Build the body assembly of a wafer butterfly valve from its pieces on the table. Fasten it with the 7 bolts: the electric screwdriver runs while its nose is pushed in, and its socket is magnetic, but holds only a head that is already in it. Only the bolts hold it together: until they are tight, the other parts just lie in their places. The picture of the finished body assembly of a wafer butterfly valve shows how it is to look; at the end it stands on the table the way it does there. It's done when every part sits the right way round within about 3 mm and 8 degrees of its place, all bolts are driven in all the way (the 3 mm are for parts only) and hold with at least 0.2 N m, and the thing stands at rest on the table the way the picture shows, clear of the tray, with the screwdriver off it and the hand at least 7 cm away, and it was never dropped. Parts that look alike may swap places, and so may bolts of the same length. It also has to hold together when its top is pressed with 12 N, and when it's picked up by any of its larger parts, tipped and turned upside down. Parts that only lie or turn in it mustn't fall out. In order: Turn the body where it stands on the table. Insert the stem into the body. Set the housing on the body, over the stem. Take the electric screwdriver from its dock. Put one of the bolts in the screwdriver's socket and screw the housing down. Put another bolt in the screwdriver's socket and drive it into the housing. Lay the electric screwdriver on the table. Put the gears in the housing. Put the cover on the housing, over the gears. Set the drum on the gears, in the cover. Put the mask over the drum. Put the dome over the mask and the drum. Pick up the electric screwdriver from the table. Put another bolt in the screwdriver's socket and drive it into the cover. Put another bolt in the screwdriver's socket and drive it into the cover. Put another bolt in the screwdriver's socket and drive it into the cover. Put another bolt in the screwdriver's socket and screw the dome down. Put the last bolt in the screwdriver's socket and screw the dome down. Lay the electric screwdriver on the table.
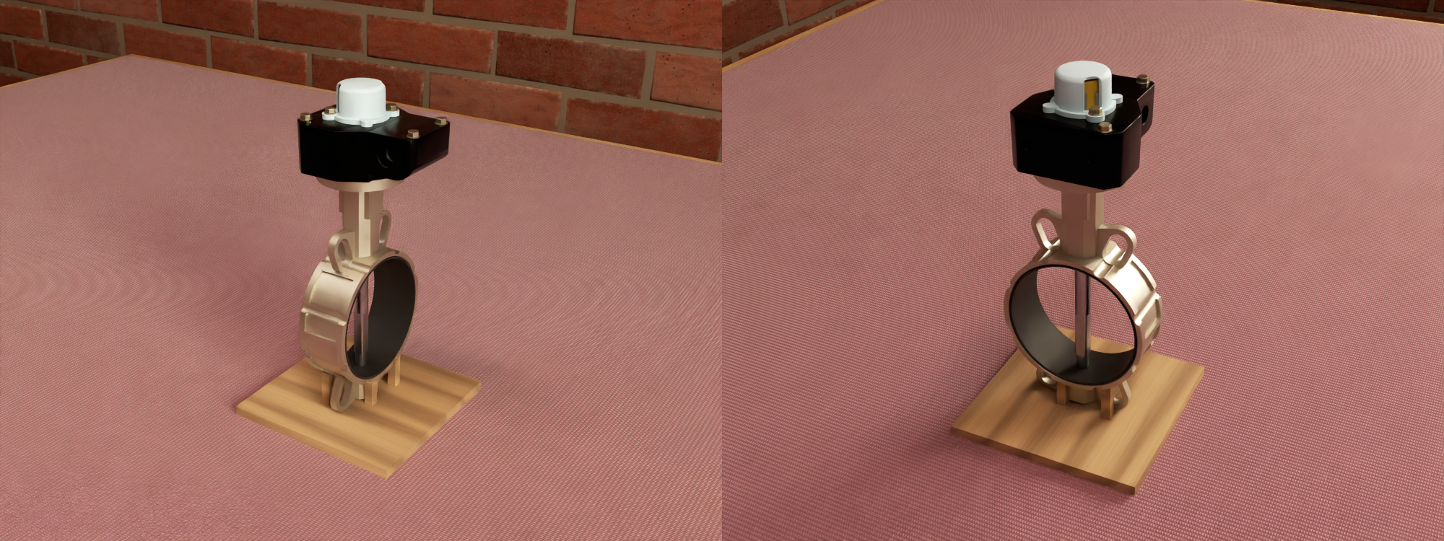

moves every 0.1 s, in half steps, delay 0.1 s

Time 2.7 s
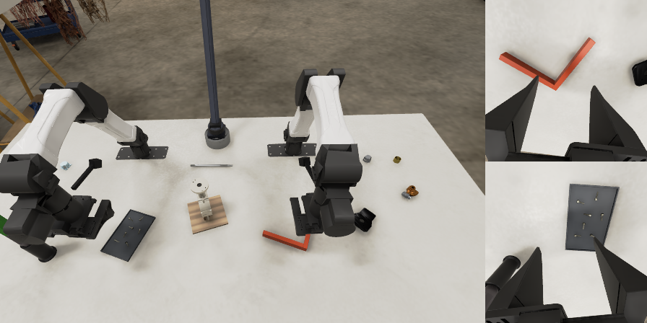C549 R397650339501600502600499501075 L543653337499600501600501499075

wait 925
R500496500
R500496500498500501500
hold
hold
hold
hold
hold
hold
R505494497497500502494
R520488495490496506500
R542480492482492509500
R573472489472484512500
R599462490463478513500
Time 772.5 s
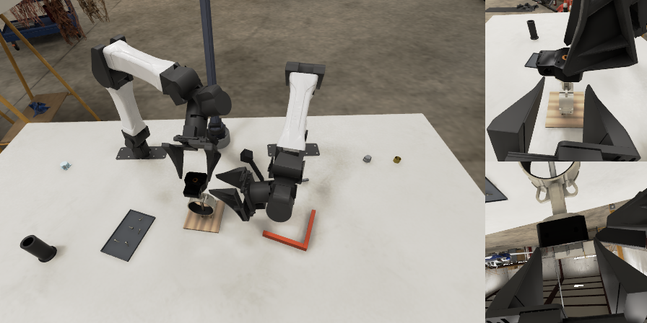C549 R469625353493554416599497489075 L477631350405529514522524595058

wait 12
R498492501
R501486513499502503500
R502478522498502504500
R501468525
R505460525497502502500
R503464517
R500472512498504501500
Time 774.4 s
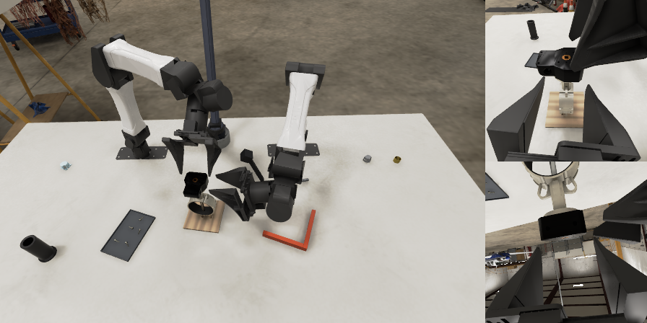C549 R470622356493554416599497490075 L477631350405529514522524595058

hold
hold
hold
hold
hold
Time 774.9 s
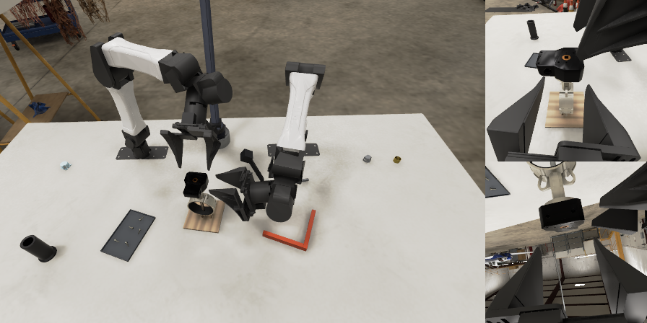C549 R469618357493554416599496489075 L477631350405529514522524595058

hold
hold
hold
hold
hold
hold
hold
hold
hold
hold
hold
hold
hold
hold
R504496500
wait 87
R503492505 L508504490501496497493
R500484516498502504500 L524516470501488490500
R504480530504502500500 L545528447502478485500
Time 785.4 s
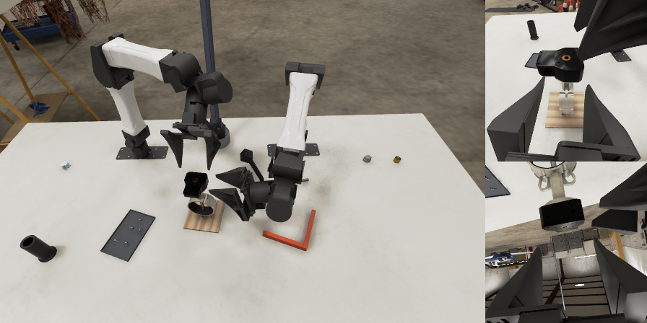C549 R469618357492554416599496489075 L477631350405529514521524595056

R511476542515500494500 L567538425503468477493
R512482535525502483493 L587546408502460473500
R507494519534506475500 L600550403503458470496
R504500507536506471493 L600548410505460469500
R507500500533506466500 L594544423504464472500
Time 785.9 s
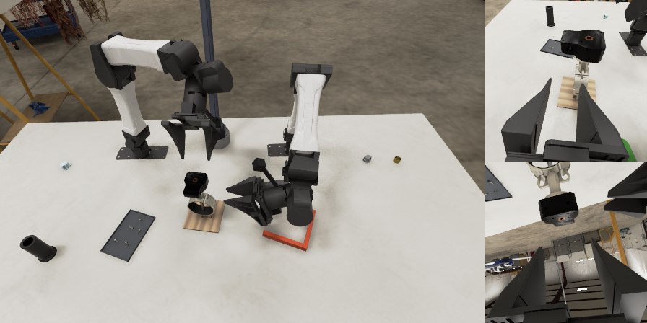C549 R471613361496558419599490488068 L488635340407536499508522597040

R512490497528504465493 L582538439505470474500
R520480502521500462500 L572534450506474478500
R522480506523498461493 L581534449506474478500
R518492503528500458500 L602536441506468475500
R515492498533502454493 L628540438507462473500
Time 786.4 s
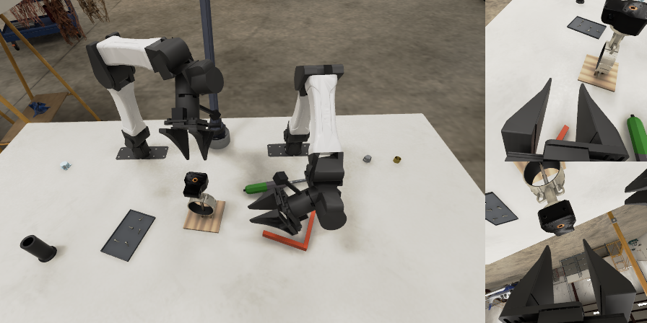C549 R471614360503570429596479484047 L502640330413547483492519598040

R515484491532502448500 L645540439508458470500
R519476489532500444500 L655540447509456469500
R521468488531498442500 L655538456512456469500
R521462488529498439500 L659536466512458469500
R517458485529496439500 L661534474513458471500
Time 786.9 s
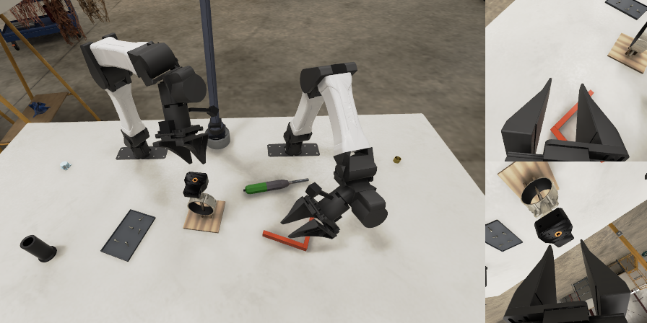C549 R471615358516579440590464477040 L523643321425557467473519594040

R511454484526496438500 L665532483513460471500
R506448483526496438500 L665530492514460473500
R500442484523496437500 L665530504517460474500
R494436485520494437500 L663528512518462475500
R486428488518492436500 L660526523519462477500
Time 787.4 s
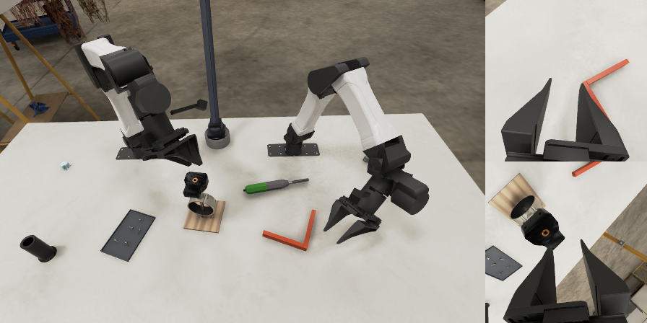C549 R470610352541578453574442467040 L554647317447569451450520584040

R479422492515492435500 L661526532521462476500
R471414494512490435500 L658526543522462478500
R467410499509490437500 L655526552524462478500
R464410505506488440500 L651526561525462480500
R466416513504488444500 L648524572529462483500
